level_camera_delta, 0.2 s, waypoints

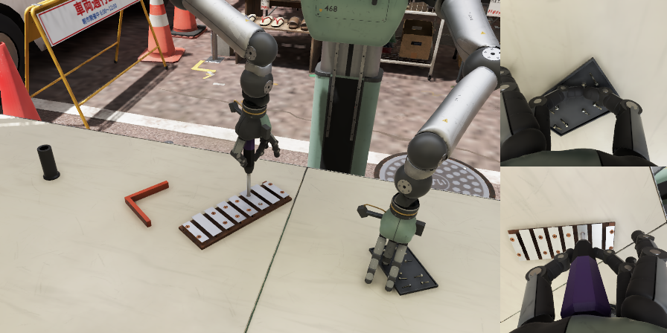R 3 667 1035, -6 99 11, 76 -2 65, 21, tips 0 -20 144, 23 77 145, 0 19 145, -23 78 145. L 336 804 813, -6 100 3, 44 0 90, 0, tips 0 8 129, 23 -103 129, 0 -6 131, -23 -100 132. Base. Camera 808, 0 56 83, 100 -1 0

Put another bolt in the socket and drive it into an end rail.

R499506502501500500485t500523490i500500500m500465482r500500500 L501499500500500500500t500499498i500504503m500504497r500501500
